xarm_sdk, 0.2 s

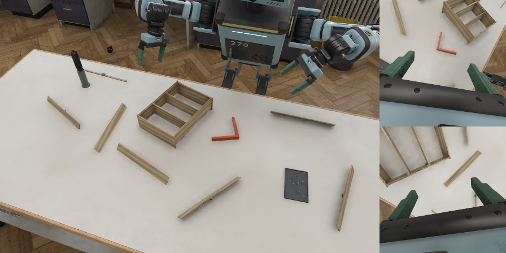R 527 -374 323, 32 -15 -94, 85 -38 35, 110. L 495 219 327, 30 -64 -71, -91 -42 0, 110. Base. Camera 1486 148 1107, -62 -22 -75, -32 95 -2
right.set_servo_cartesian([526.5, -374.4, 323.0, 159.3, 0.1, 65.9])
right.set_gripper_position(850)
left.set_servo_cartesian([494.7, 218.9, 326.8, 179.8, -45.0, -65.0])
left.set_gripper_position(850)
base.move(0.0, 0.0, 0.0)

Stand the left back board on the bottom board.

right.set_servo_cartesian([526.5, -374.5, 322.8, 159.3, 0.1, 65.9])
left.set_servo_cartesian([494.7, 218.7, 326.9, 179.8, -45.0, -65.0])
base.move(0.0, -4.3, 0.0)
